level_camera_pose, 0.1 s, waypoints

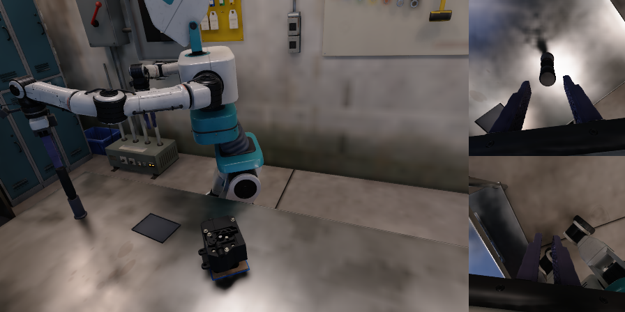R -447 525 1316, 1 100 0, 80 -1 60, 18. L -660 455 893, 1 100 -1, -52 1 86, 56. Base. Camera 703, -4 48 87, 100 9 0
R388631579501600500580499560018 L335614473501600499448501586056 B500500500

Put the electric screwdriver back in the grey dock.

done
